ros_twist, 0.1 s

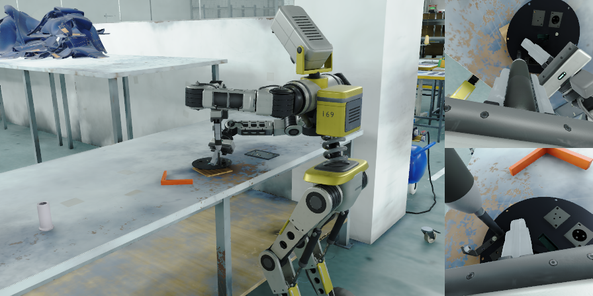R 477 96 43, -14 81 -57, 98 18 0, 0. L 444 94 169, 0 -1 -100, 53 -85 1, 30. Base. Camera -794 1528 649, 62 -73 -27, -77 -64 -3

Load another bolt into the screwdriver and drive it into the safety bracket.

right_twist: {linear: {x: 0.000, y: 0.000, z: 0.000}, angular: {x: 0.00, y: 0.00, z: 0.00}}
right_gripper: {position: 0.000}
left_twist: {linear: {x: 0.000, y: 0.000, z: -0.013}, angular: {x: 0.00, y: 0.00, z: 0.00}}
left_gripper: {position: 0.020}
cmd_vel: {linear: {x: 0.000, y: 0.000}, angular: {z: 0.00}}
